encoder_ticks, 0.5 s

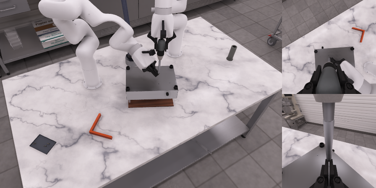R joints 46 -29 -1 159 -111 23 125, 374 -50 228, 82 30 -49, 35 -94 0, 2. L joints 15 -9 31 100 0 71 16, 399 -41 415, 26 -15 -96, -52 -86 -1, 36. Camera 1110 -552 1049, -58 33 -75, 49 87 0
2571,1723,2037,3856,790,2315,3470,2,2222,1946,2405,3185,2044,2855,2230,36

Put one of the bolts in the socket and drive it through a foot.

2571,1723,2037,3856,790,2315,3470,0,2227,1946,2396,3183,2057,2857,2163,26
